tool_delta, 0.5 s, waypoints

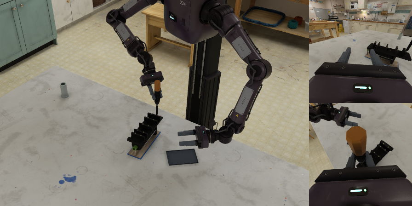R 27 1092 1477, 31 65 -69, -92 0 -40, 28. L 138 1165 1247, -100 8 -6, -5 5 100, 60. Base. Camera 1332, 1 61 79, 100 -1 0

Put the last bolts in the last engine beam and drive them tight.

R497500501500500500473 L500500500 B500500500
